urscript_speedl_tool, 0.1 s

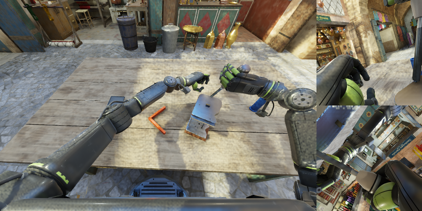R 267 269 395, -24 1 97, -97 4 -24, 0, tips 15 42 123, 21 49 124, 6 44 122, -12 47 122, -28 51 109. L 261 413 485, 74 67 6, -55 66 -51, 7, tips 18 -31 106, 18 -63 108, 6 -43 74, -9 -40 66, -21 -39 60. Base. Head 0 50. Camera 563, 0 77 64, 100 0 0

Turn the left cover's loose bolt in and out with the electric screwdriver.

speedl(in_tool([-0.006, 0.023, -0.003, -0.54, -0.06, -0.17]), a=5) # right
rq_move(255) # right
set_thumb([0.000, 0.000, 0.000]) # right
set_index([0.000, 0.000, 0.000]) # right
set_middle([0.000, 0.000, 0.000]) # right
set_ring([0.000, 0.000, 0.000]) # right
set_little([0.000, 0.000, 0.000]) # right
speedl(in_tool([0.000, 0.000, 0.000, 0.00, 0.00, 0.00]), a=5) # left
rq_move(235) # left
set_thumb([0.000, 0.000, 0.000]) # left
set_index([0.000, 0.000, 0.000]) # left
set_middle([0.000, 0.000, 0.000]) # left
set_ring([0.000, 0.000, 0.000]) # left
set_little([0.000, 0.000, 0.000]) # left
set_base([0.000, 0.000, 0.00])
set_head([0.00, 0.00])
